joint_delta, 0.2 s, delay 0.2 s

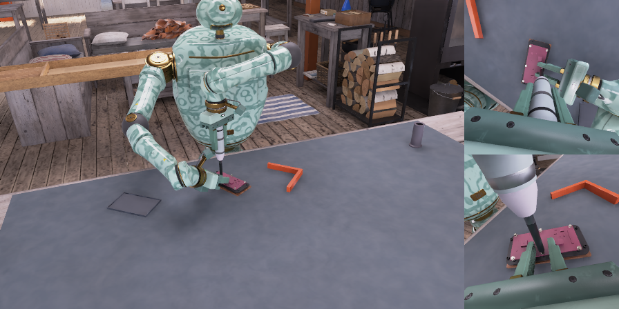R joints 78 26 -78 58 -85 109 -139, 512 -84 793, -54 68 -49, 78 63 1, 23. L joints 119 -6 -103 70 -101 99 80, 514 -87 927, -1 0 -100, 62 -79 0, 31. Torso joints 211. Base. Camera 1671 -249 1503, -87 15 -47, 20 98 -5

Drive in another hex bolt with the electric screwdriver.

R498498496497494493502501 L495500498500498497502490
